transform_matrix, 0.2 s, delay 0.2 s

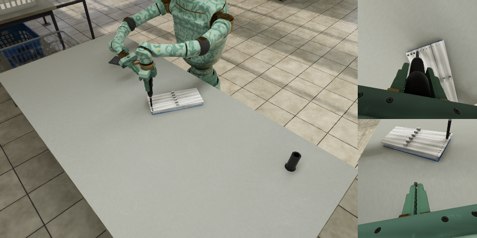R 570 -17 96, -14 78 -61, 98 18 0, 2. L 667 223 165, 0 1 -100, -87 -49 0, 34. Base. Camera 1275 1115 965, -48 -53 -70, -73 68 -1
right matrix: -0.112 0.984 -0.140 0.570 0.603 0.180 0.777 -0.017 0.790 0.002 -0.613 0.096; gripper: 0.002
left matrix: 0.488 -0.873 0.002 0.667 -0.873 -0.488 0.005 0.223 -0.004 -0.004 -1.000 0.165; gripper: 0.034
base: 0.000 0.000 0.000

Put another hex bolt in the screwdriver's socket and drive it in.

right matrix: -0.111 0.984 -0.141 0.570 0.603 0.179 0.777 -0.017 0.790 0.002 -0.614 0.095; gripper: 0.000
left matrix: 0.489 -0.873 0.003 0.668 -0.873 -0.489 0.006 0.224 -0.004 -0.005 -1.000 0.160; gripper: 0.024
